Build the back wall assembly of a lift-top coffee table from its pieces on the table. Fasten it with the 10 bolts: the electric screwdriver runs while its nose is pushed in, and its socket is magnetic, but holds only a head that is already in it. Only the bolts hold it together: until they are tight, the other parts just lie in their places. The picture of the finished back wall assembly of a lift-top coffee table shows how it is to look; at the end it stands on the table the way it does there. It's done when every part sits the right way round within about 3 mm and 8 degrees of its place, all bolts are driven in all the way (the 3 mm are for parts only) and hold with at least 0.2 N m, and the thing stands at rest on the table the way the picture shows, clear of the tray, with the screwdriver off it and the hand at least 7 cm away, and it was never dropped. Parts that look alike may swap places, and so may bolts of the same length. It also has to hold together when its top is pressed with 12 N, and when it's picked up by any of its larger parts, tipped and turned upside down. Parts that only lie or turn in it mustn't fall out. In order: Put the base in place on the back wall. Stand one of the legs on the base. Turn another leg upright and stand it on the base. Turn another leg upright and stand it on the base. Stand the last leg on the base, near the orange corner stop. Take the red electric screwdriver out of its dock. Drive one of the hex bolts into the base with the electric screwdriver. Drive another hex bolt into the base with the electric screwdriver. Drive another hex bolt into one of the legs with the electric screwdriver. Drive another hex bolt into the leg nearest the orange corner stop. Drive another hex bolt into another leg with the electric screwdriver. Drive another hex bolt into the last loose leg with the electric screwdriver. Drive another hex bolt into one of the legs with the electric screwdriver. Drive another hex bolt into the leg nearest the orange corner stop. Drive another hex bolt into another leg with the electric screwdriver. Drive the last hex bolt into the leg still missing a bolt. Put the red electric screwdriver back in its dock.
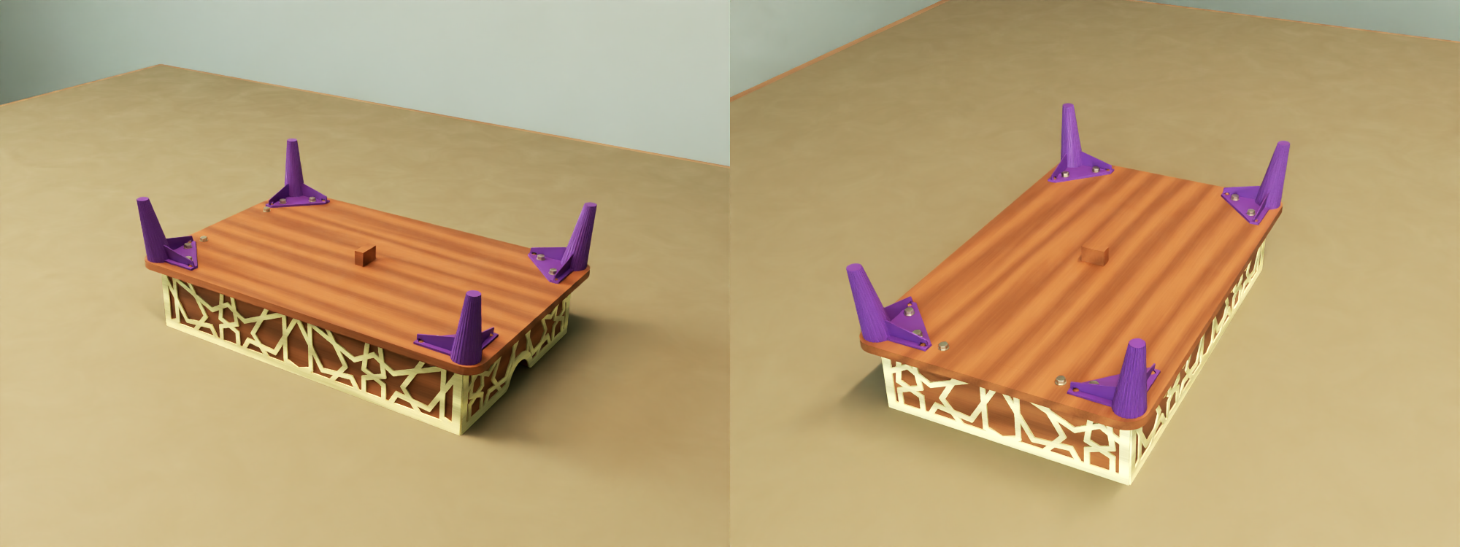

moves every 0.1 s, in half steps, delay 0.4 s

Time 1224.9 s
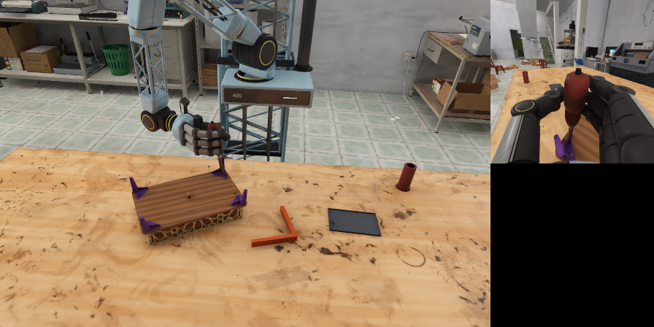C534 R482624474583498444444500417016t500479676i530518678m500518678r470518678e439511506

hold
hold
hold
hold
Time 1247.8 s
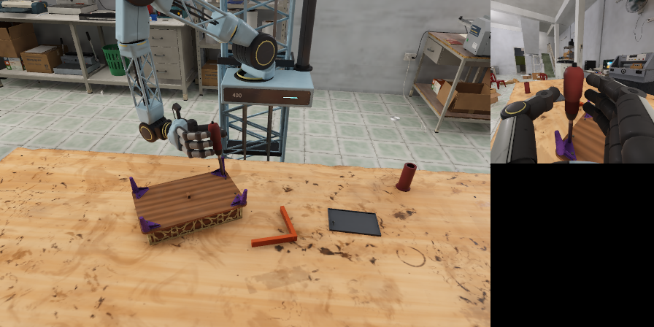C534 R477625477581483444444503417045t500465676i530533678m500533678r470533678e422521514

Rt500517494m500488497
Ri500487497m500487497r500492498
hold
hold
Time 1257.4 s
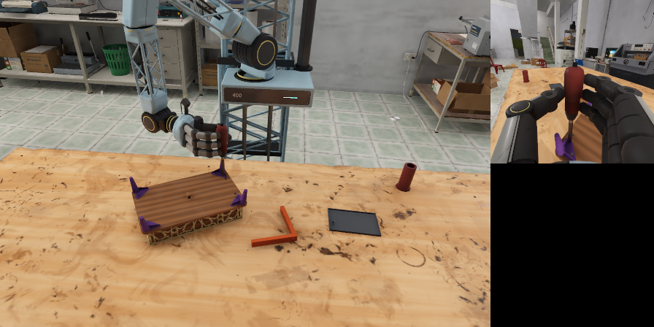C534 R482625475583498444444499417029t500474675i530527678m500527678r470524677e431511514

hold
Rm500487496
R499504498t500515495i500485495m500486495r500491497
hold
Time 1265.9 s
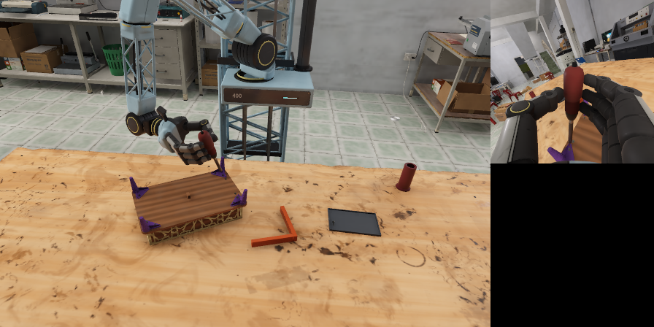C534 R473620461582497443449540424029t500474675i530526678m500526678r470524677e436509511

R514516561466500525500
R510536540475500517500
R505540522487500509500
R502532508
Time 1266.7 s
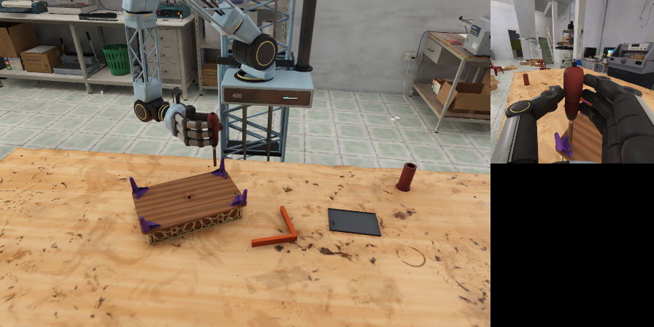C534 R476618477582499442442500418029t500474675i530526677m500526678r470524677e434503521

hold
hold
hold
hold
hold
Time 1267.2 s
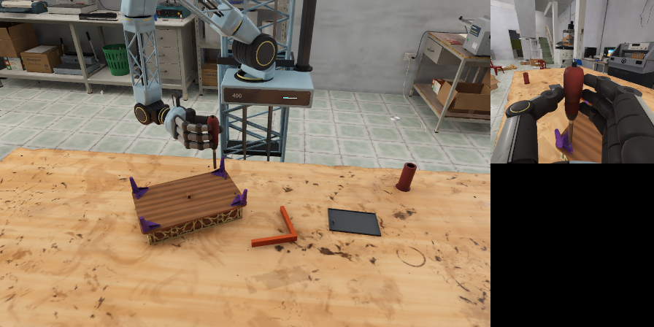C534 R476620477582499443443501418029t500474675i530526677m500526678r470524677e432506520

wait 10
Rr500492498
hold
hold
Rr500492497
hold
hold
hold
hold
hold
hold
hold
hold
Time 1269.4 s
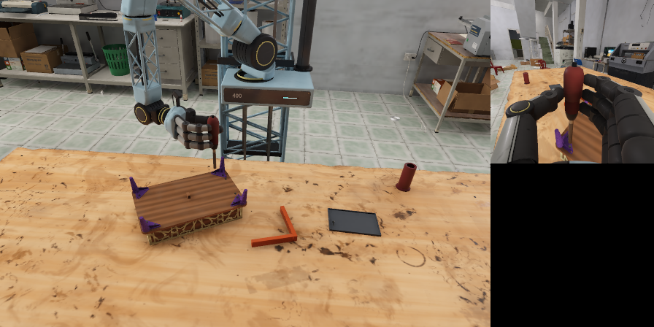C534 R476620477582499443443501418029t500474675i530526677m500526678r470524677e432506520

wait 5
R500500500
R500504500
R500508500
R500508500e499510489
R500510500
R501510502
R501510502
R500508500
R500508500
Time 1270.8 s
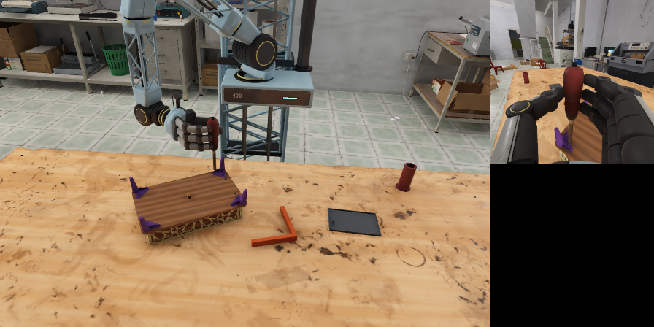C534 R476621477582499443443501418029t500474675i530526677m500526678r470524677e431507519

R500506500
R498504501
R500504500
hold
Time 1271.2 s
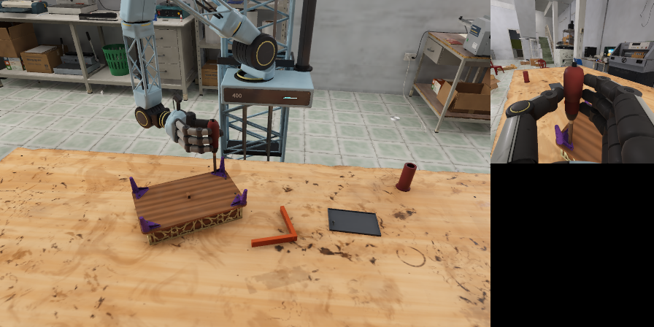C534 R476623477582499443443501418029t500474675i530526677m500526678r470524677e430509517

hold
R500498500
hold
hold
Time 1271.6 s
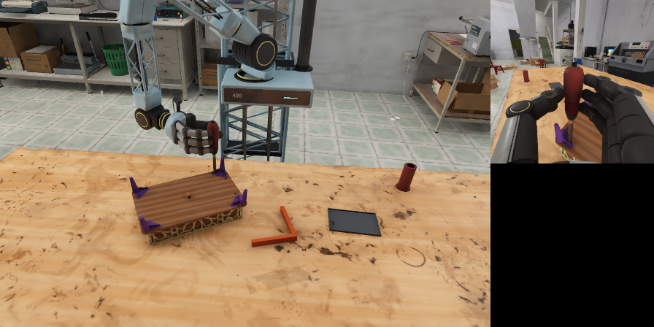C534 R476624477582499443443501418029t500474675i530526677m500526678r470524677e430510517

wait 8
R500500500
R500502500
hold
R500504500
hold
R500506500
hold
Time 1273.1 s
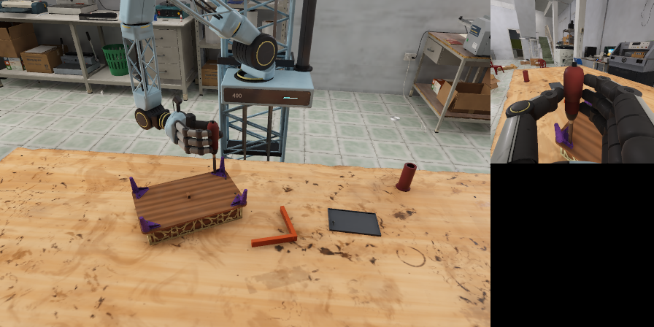C534 R476624477582499443443501418029t500474675i530526677m500526678r470524677e430510517

R500506500
hold
hold
R500504500
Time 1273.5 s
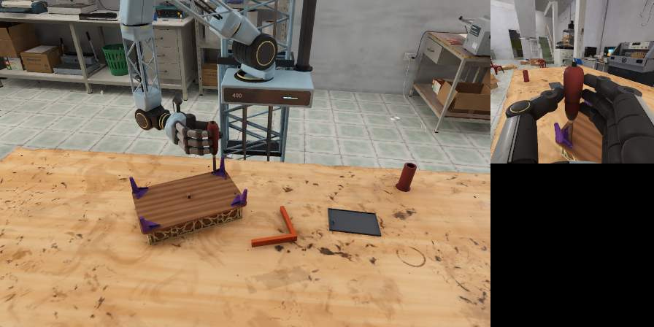C534 R476625477582498443443501418029t500474675i530526677m500526678r470524677e429511517

hold
hold
hold
Rm500488496
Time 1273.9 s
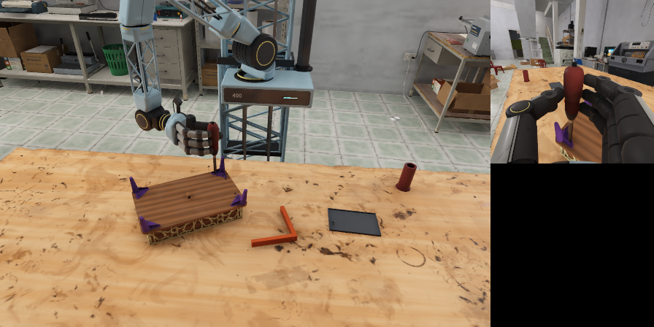C534 R476625477582498443443501418029t500474675i530526677m500526678r470524677e429511517

hold
R500504500
hold
hold
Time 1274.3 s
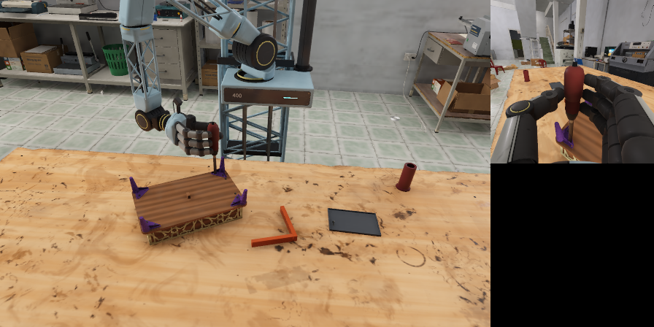C534 R476626477582498443443501418029t500474675i530527678m500527678r470524677e429511517

hold
hold
R498504501
hold
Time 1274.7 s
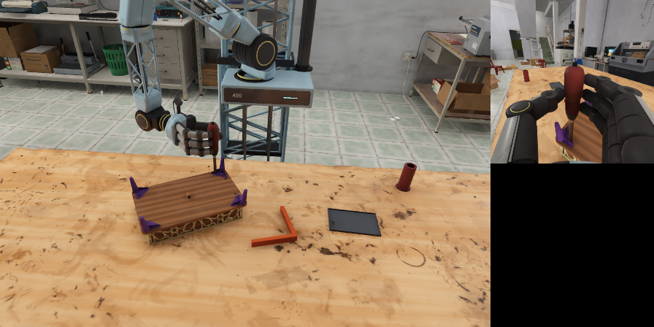C534 R476626477582498443443501418029t500475674i530527678m500527678r470525677e429512517

R500504500
hold
R500504500
hold
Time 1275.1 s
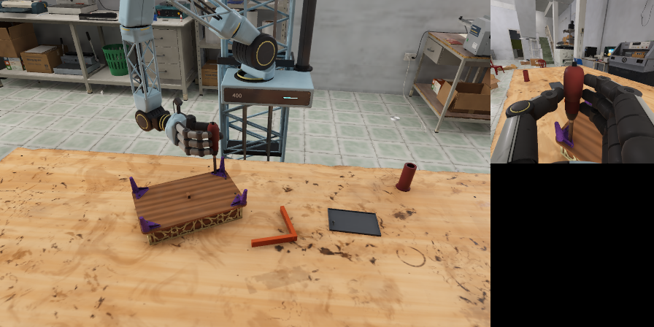C534 R476626477582498443443501418029t500474675i530526677m500527678r470524677e429512517

hold
R500504500
Rr500492498
R500506500
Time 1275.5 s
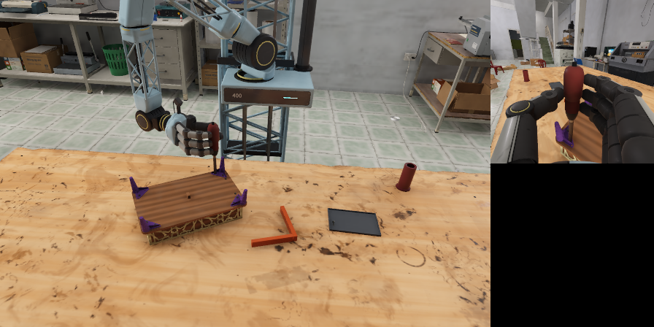C534 R476626477582498443443501418029t500474675i530526677m500527678r470524677e429512517

hold
hold
hold
hold
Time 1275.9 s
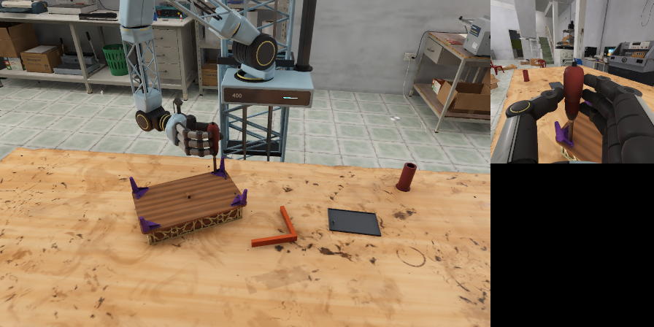C534 R476626477582498443443501418029t500474675i530526677m500527678r470524677e429512517

hold
hold
hold
hold
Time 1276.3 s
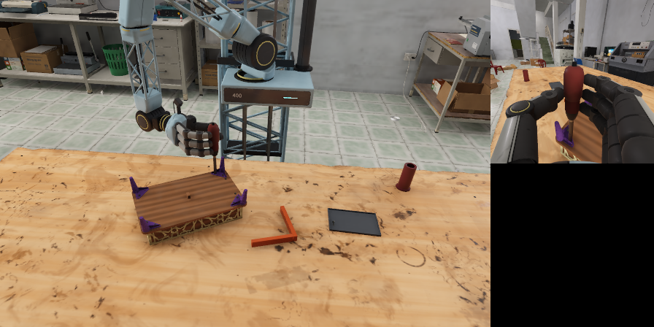C534 R476626477582498443443500418029t500474675i530526677m500527678r470524677e428512517

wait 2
R499502498
R500498500
R498496496505500497500
R494498492511500492500
R489500483517500489500
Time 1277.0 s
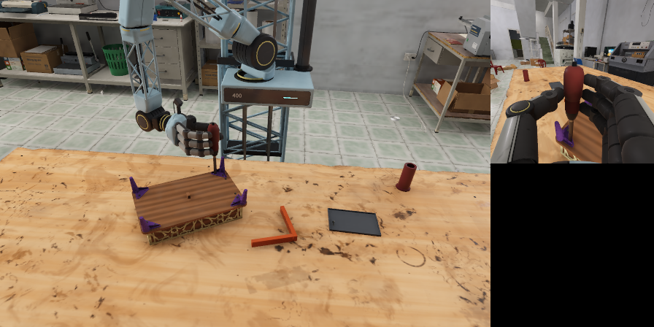C534 R476626477582498443443500418029t500474675i530526677m500527678r470524677e428512517

R484502479519500485500
R483504475523500483500i500489496
R482506474525500483500
R483508473525500483500
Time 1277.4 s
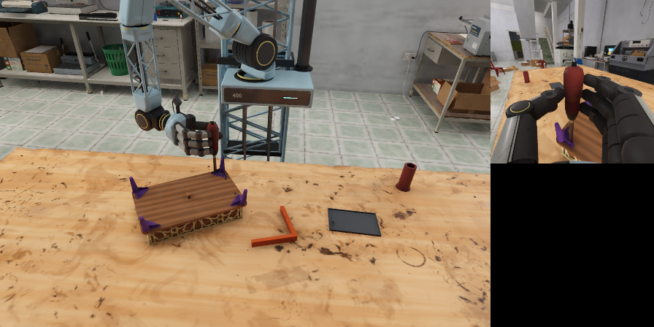C534 R475625476582498443443505418029t500474675i530526677m500527678r470524677e429511517

R484508474525500483500i500489497
R483510477522500486500
R488510481517502489500
R491508487511502492500r500491497
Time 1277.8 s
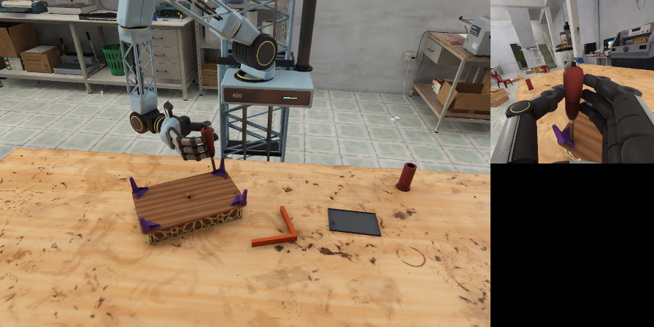C534 R472626472582498443445523420029t500474675i530526677m500526677r470524677e430512514

R495504491
R498500496
R499496498
R495490496
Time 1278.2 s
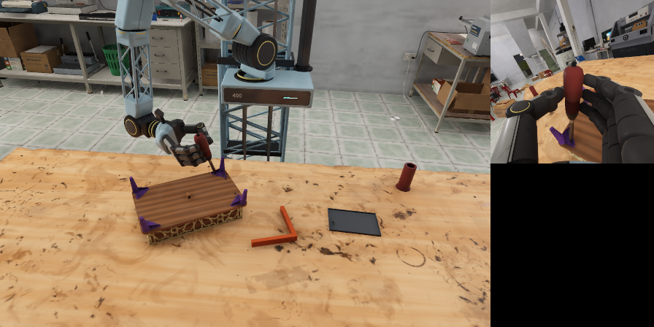C534 R468627467582498443448540424029t500474675i530526677m500526677r470524677e430514512

R495482494
R496478493
R496478493e515484499
R497484495
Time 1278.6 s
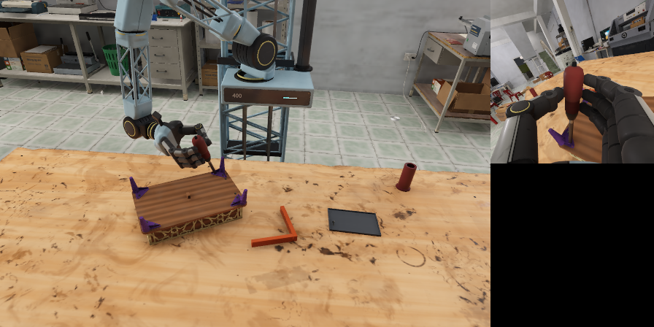C534 R468628466582498442449543426029t500474675i530526677m500526677r470524677e430515512

R500492496
hold
hold
hold
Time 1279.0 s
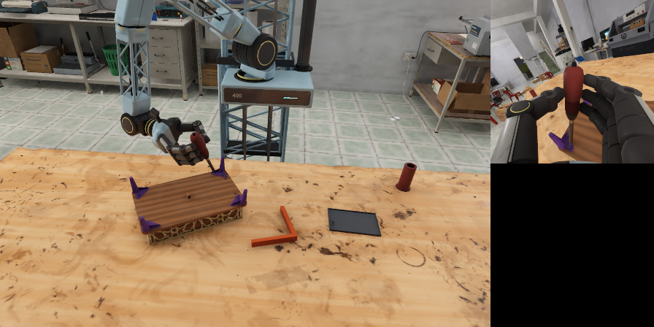C534 R467624464582498442448543426029t500474675i530526677m500526677r470524677e432512512

hold
hold
hold
hold
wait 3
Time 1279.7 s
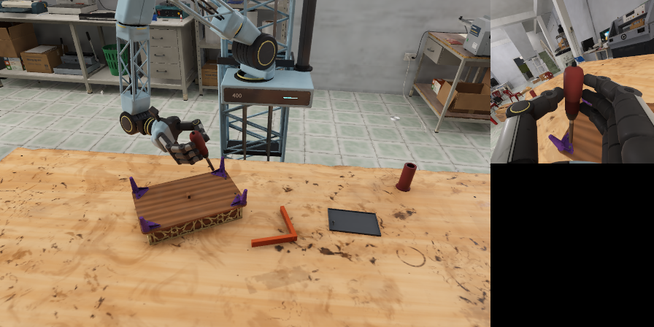C534 R466623464582498442448542426029t500474675i530526677m500526677r470524677e433511512

hold
hold
hold
hold
hold
hold
hold
hold
hold
hold
hold
hold
hold
hold
hold
hold
hold
hold
hold
hold
Ri500489497
hold
hold
hold
hold
hold
hold
hold
hold
hold
hold
hold
Rm500489497
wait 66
R502496499
R503490496
R514482493500496500500
R533476485496488502500
R555474476493480504500
R576476469490474503500
R591482466488470504500
R601486465487468505500
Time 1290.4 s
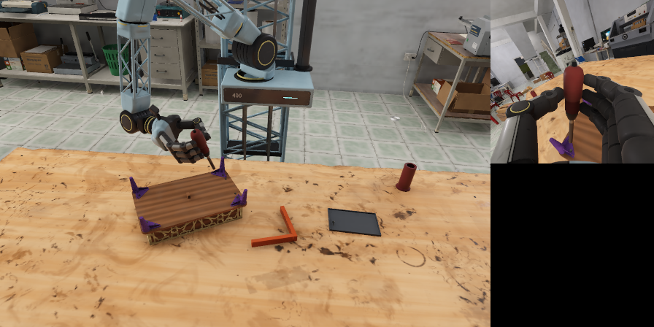C534 R468621463583498444450542425029t500474675i530526677m500526677r470524677e434509512

R606490465487468505500e553500454
R605492468488468504500t500518493
R605496468488466504500
R605498468487466505500
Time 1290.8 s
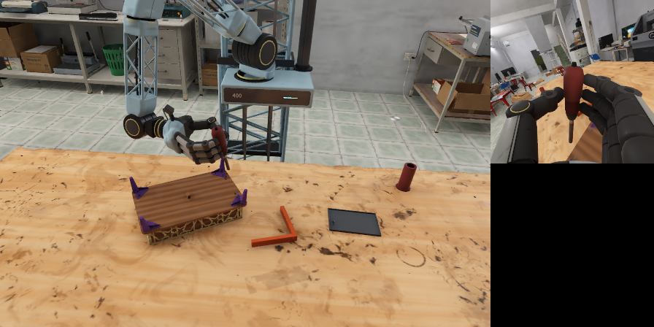C534 R484616457592497461464535414029t500474675i530526677m500526677r470524677e442507507

R605502468487468505500e558510451
R606506469487468505500
R607508471488468506500
R607510471488468506500
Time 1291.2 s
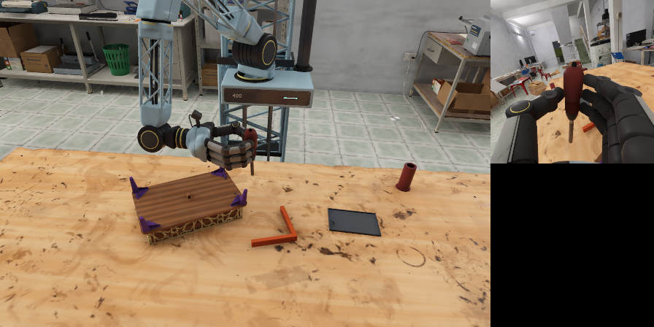C534 R506615451599497484485526405029t500474675i530526677m500526677r470524677e452507498

R610512472487468505500e567522451
R610516472487466505500
R610520472487466505500
R606524474488468506500
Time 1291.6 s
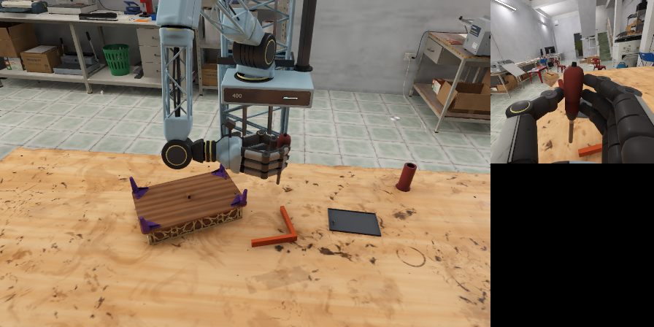C534 R528617445600501507507517402029t500474675i530526677m500526677r470524677e464510488

R603530473487470505500e575540454
R600536475487470505500
R588542479490474503500
R564542484493482504500
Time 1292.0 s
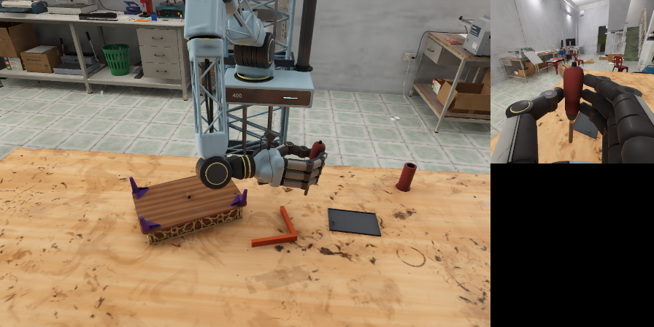C534 R550621440595506531531509405029t500474675i530526677m500526677r470524677e478516478

R540538490495490503500i500490497
R520530494
R506520499
R500508500
